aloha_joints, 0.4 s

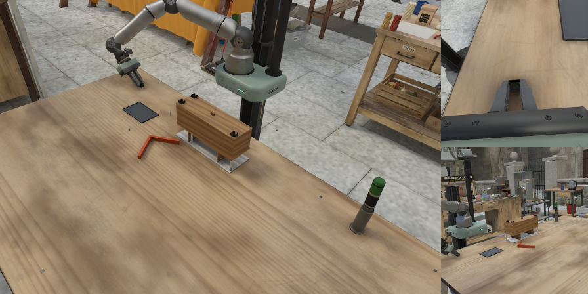R joints 66 68 38 72 -6 84 -135, 462 -295 780, -14 69 -71, 98 20 0, 18. Torso joints 457. Base. Camera 1247 1006 1620, -57 -51 -65, -70 71 6
[1.144, 1.180, 0.661, 1.259, -0.113, 1.460, -2.364, 0.16, 0.457, 0.000, 0.000, 0.000]

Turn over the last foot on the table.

[1.143, 1.184, 0.659, 1.258, -0.115, 1.457, -2.365, 0.00, 0.457, 0.000, 0.000, 0.000]
